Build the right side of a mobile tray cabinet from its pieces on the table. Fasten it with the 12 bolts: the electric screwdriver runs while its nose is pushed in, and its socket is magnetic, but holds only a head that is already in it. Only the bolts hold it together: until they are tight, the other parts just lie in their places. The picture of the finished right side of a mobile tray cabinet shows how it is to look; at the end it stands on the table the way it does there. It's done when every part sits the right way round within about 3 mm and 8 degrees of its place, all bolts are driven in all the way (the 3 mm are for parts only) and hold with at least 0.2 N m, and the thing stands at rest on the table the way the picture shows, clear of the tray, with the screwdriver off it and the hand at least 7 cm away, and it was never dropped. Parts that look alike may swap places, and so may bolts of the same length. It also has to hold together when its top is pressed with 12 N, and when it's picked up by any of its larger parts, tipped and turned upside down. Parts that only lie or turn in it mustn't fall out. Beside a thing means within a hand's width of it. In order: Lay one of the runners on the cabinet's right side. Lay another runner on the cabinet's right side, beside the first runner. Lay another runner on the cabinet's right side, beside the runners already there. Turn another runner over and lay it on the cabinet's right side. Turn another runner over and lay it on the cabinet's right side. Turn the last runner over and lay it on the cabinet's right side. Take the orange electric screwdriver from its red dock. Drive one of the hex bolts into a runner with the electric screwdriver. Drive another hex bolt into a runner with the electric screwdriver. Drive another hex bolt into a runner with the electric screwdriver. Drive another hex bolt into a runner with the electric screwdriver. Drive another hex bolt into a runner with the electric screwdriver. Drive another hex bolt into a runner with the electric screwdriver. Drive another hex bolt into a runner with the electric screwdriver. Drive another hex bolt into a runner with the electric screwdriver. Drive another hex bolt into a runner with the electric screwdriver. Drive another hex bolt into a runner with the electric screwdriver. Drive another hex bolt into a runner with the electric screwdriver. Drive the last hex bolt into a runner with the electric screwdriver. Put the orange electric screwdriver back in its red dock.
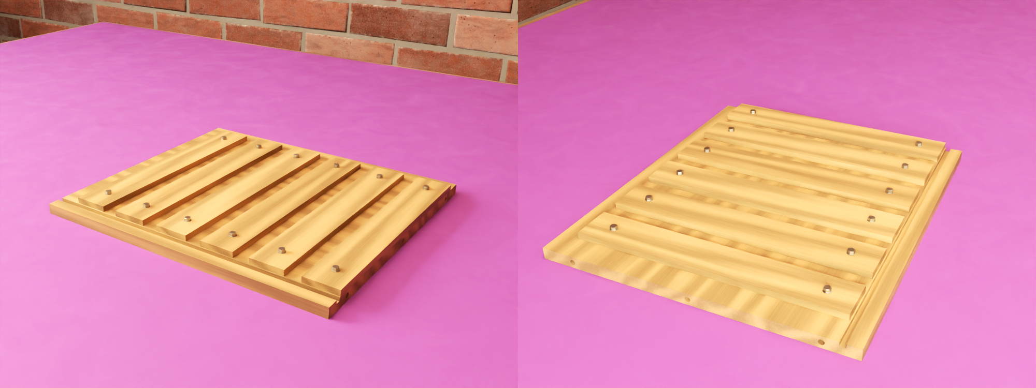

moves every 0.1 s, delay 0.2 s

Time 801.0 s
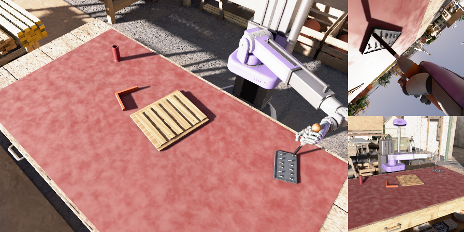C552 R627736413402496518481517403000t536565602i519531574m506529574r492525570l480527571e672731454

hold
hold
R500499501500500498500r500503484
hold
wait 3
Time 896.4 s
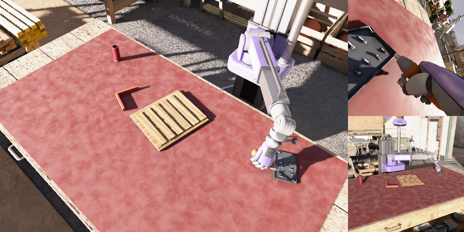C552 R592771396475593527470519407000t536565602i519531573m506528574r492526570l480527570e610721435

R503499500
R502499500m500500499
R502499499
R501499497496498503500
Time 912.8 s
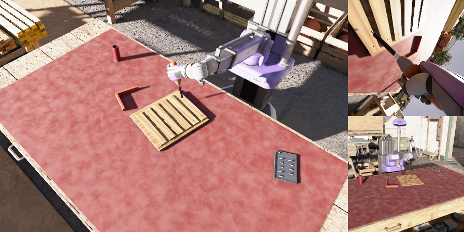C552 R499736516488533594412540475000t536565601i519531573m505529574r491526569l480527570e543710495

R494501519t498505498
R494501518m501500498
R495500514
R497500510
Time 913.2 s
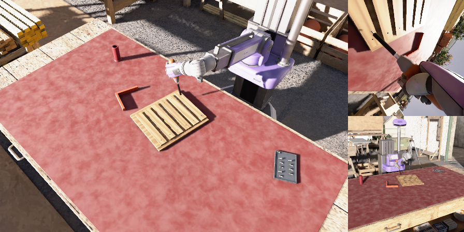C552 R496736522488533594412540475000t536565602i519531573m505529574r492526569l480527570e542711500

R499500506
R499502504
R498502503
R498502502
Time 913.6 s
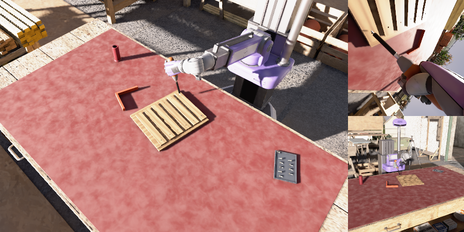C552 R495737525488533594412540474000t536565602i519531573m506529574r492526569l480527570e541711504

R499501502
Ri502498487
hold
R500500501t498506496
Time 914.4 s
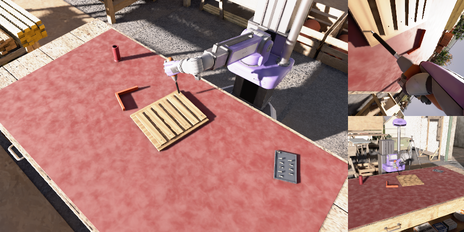C552 R494738526488534593412541474000t536565602i519531574m506529574r492526569l480527570e540712505

hold
hold
hold
R500499501
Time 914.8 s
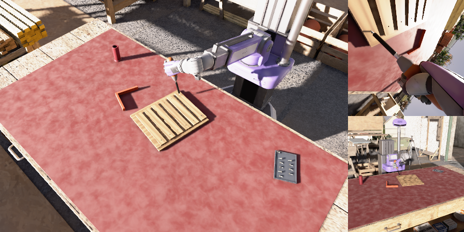C552 R494738526488534593412541474000t536565602i519531574m506529574r492526569l480527570e540712505

R499499502
Rl504500481
R499499502
R499499502
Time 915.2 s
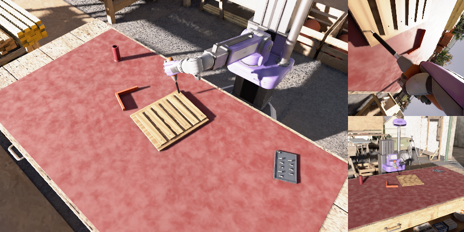C552 R494738526488534593412541474000t536565602i519531573m506529574r492526569l480527570e540712505

R499499502i500499487r500503483l503500481
R499498502
R500497500501500502500m499500498
R504496498503500504500
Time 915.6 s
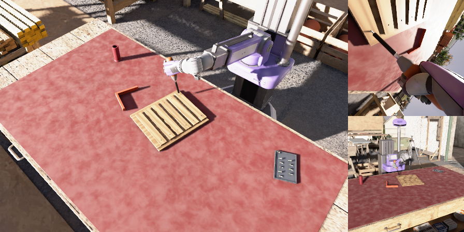C552 R494738527488534593412541474000t536565602i519531573m506529574r492526569l480527570e539712505

R508495494505500507500
R512494491508500510500
R515496488510500512500i501500487
R517498487510500512500m501500498l502500482
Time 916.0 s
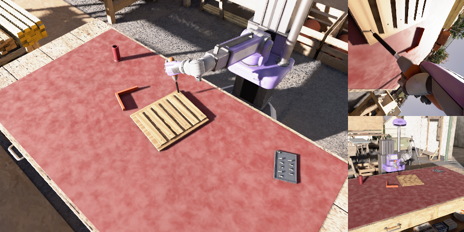C552 R496736525486527595409535476000t536565602i519531573m505529574r492526569l480527570e543714502

R515500488509500511500
R511500491507500508500
R507502494505501505500
R504503497504501502500
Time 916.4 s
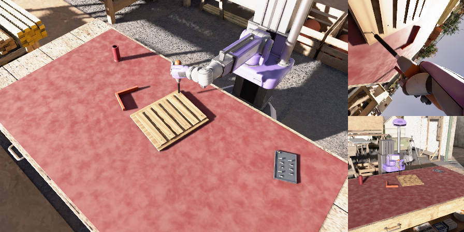C552 R502734520482515597405523479000t536565602i519531574m506529574r492526569l479527570e551720497

R501502499t498505497l503500482
R499502499
R498501498
R499500499
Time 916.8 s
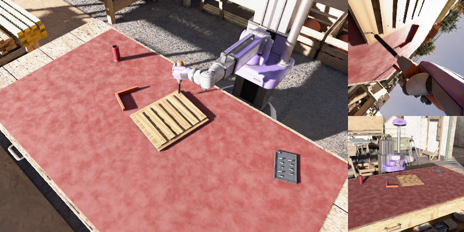C552 R503734519483513598404521480000t536565602i519531574m506529574r492526569l479527570e552721496

R500500501
R502500503
R502500504
Rl504500481
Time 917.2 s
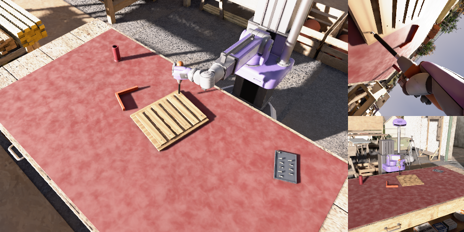C552 R503733519483513598404522480000t536565602i519531574m506529574r492526569l479527570e552721496

R500500501i502500487
R500498498
R500498498
R500499499
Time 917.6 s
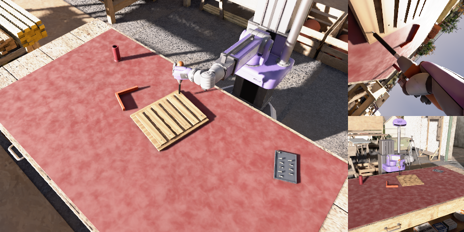C552 R503733519483511598404522481000t536565602i519532574m506529574r492526569l480527570e552722496

hold
R498500502
R497500503i501499487
Rt497505498l503500482
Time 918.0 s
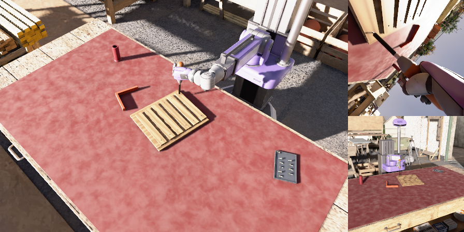C552 R503733519483510598404522481000t536565602i519532574m506529574r492526569l480527570e552722495

R500499502m500500499
R501500501
hold
hold
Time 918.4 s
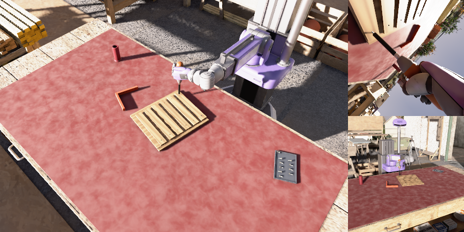C552 R503734519483511598405523481000t536565602i519531574m506529574r492526569l480527570e552722496

R501499501l502500482
Ri500499487
hold
Rt498505496
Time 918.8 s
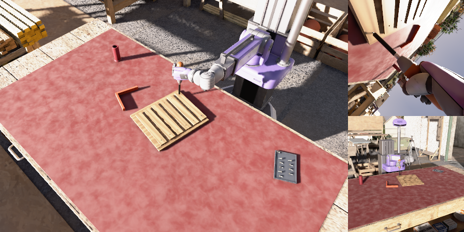C552 R503734519483511598404522481000t536565602i519532574m506529574r492526569l480527570e552722496

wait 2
Ri501499487
Rm499500498l503500481
R500500501
hold
R500500501
Rm501499498
hold
Rt498505498
Rm500500498
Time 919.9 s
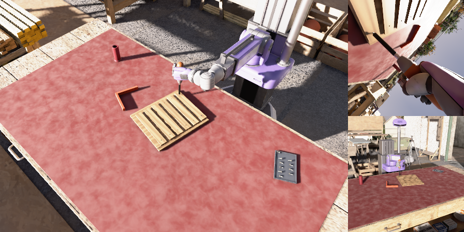C552 R503734519483511598404522481000t536565601i519532574m505529574r492526569l480527570e552722496

hold
hold
hold
hold
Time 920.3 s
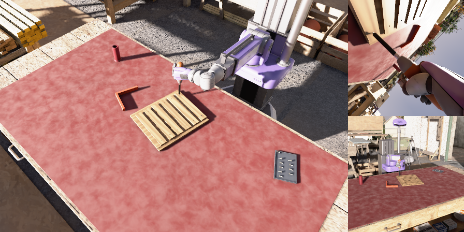C552 R503734519483511598404522481000t536565602i519532574m505529574r492526569l480527570e552722496

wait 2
R500500501
R500501501
R500502501
R499502502
R499502502
R499502502
R500502501
R500502501t498506496
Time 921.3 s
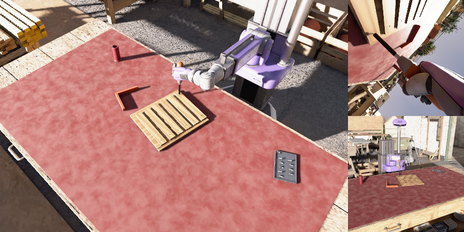C552 R503735520483512598404522481000t536565602i519532574m505529574r492526569l480527570e552723496

Rm500501498l504500481
hold
Ri502499487
Rl503500481
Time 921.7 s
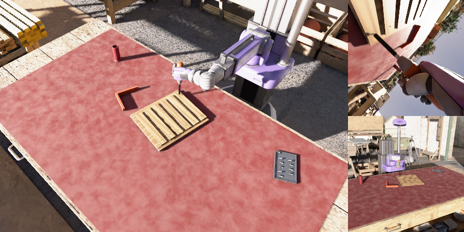C552 R503735520483512598404522481000t536565602i519532574m505529574r492526569l480527570e552723496

hold
Ri501499487
Rm500500498
hold
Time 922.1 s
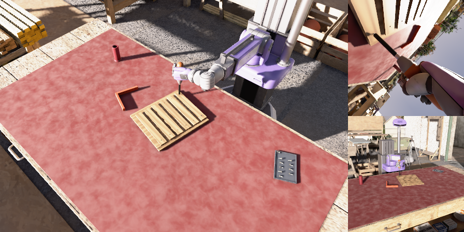C552 R503735520483512598404522481000t536565602i519531574m505529574r492526569l480527570e552723496

hold
hold
hold
Rm501499498r499503482
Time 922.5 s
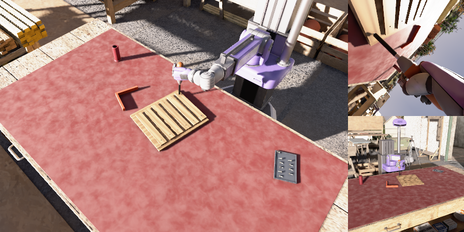C552 R503735520483512598404522481000t536565602i519531574m505529574r492526569l480527570e552723496

hold
hold
hold
R499502501m500500498
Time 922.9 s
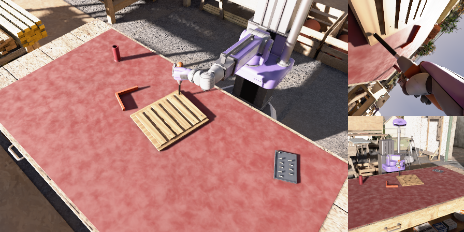C552 R503735520483512598404522481000t536565602i519531574m506529574r491526569l480527570e552723496

hold
R500502501l503500481
R500502501r500503482
Ri500499487
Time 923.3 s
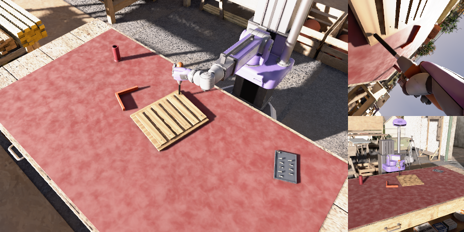C552 R503735520483512598404522481000t536565602i519531574m506529574r491526569l480527570e552723496

Rm499500498
hold
hold
hold
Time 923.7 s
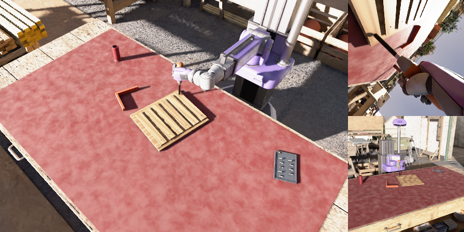C552 R503736520483512598404522480000t536565602i519532574m506529574r491526569l480527570e552723496

hold
R500502501i501499487
Rr501503483
Rm501500499
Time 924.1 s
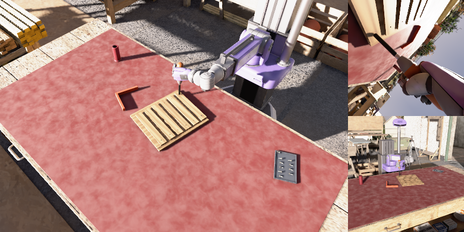C552 R503736520483512598404522480000t536565602i519532573m505529574r491526569l480527570e552723496

Rl502500481
hold
hold
R499502501m500500498l503500481
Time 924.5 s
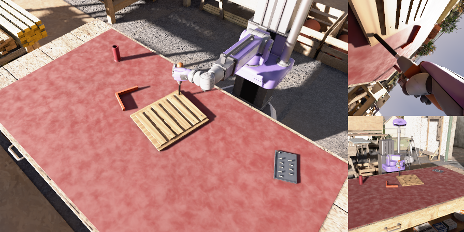C552 R503736520483512598404522481000t536565602i519532574m506529574r492526569l479527570e552723496

Rt497506497
Rr500503482
hold
hold
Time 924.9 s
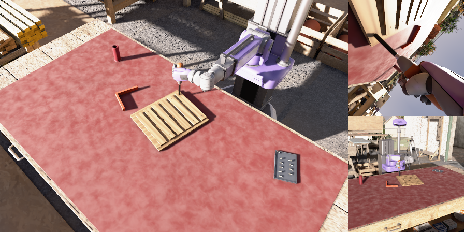C552 R503736520483512598404522480000t536565602i519532574m506529574r492526569l480527570e552723496

Rl503500481
hold
R500502501
Ri502498487r499503483
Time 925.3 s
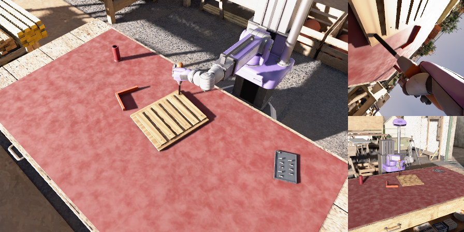C552 R503736520483512598405522480000t536565602i519532574m506529574r492526569l480527570e552723496

Rt498506496
hold
hold
R500501501i501499487
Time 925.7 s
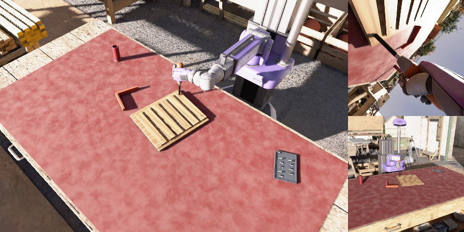C552 R503736520483512598405522480000t536565602i519531574m506529574r491526569l480527570e552724497

hold
Rr500503482
hold
hold
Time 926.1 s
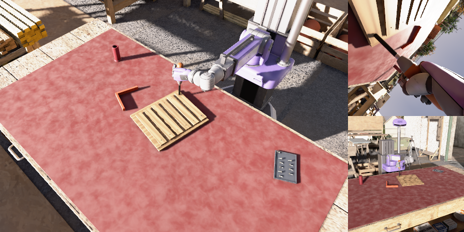C552 R503736520483513598404522480000t536565602i519531574m506529574r491526569l480527570e552724496

hold
hold
Rl504500481
hold
hold
Rt498506497r501503482l503500481
hold
Rm499500498
hold
hold
Rm500500498
hold
Rr500503482
hold
Rm501500498
Ri500499486
hold
hold
Rt498506496
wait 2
